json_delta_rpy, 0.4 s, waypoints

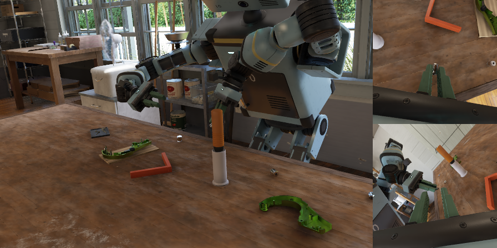R 484 -155 948, 0 100 -6, 82 -3 -57, 25. L 422 48 891, 44 -24 -86, -47 -88 1, 11. Base. Camera 1318 863 1264, -65 -70 -30, -71 70 -7

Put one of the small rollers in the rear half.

{"right": {"position": {"x": 9.1, "y": 30.5, "z": -7.2}, "rotation": {"roll": -2.0, "pitch": -25.4, "yaw": 2.3}}, "left": {"position": {"x": 27.6, "y": -23.0, "z": 23.6}, "rotation": {"roll": -6.7, "pitch": -1.6, "yaw": -26.4}, "grip": 0.00}}
